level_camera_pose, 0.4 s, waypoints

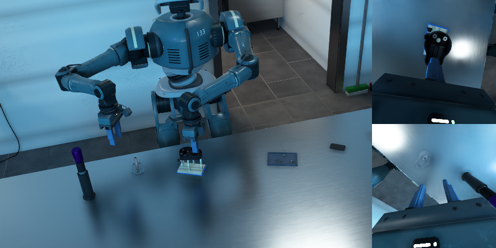R -366 958 1437, 0 100 -1, -30 -1 -95, 44. L -71 1032 1425, 1 100 0, 30 0 96, 0. Base. Camera 1130, -6 54 84, 99 10 0
R408739609500600499470499405044 L482758606501600500530500596000 B500500500

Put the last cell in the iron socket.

R408739609500600500471500404044 L481758606498600494530507595000
